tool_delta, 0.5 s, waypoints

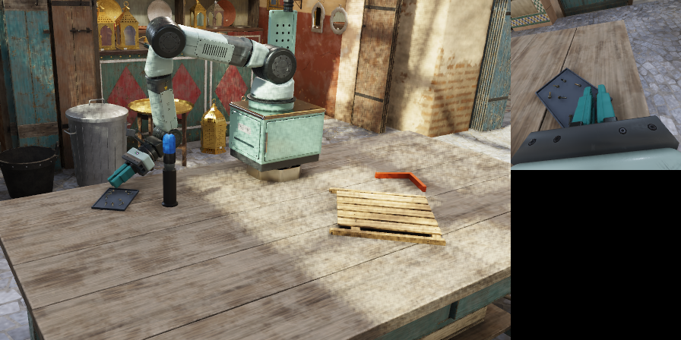R -404 610 1505, -64 50 -59, -68 0 74, 11. Camera 645, 2 35 94, 100 -4 0

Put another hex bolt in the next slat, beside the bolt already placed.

R490498514499500500500
